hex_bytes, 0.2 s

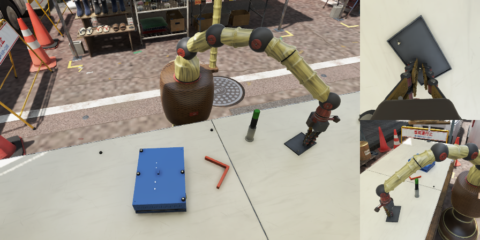R 648 937 762, 0 100 0, -2 0 100, 11. Base. Camera 961, -3 70 71, 100 4 0

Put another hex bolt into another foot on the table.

7FA7FE82A800800800EB0800800800
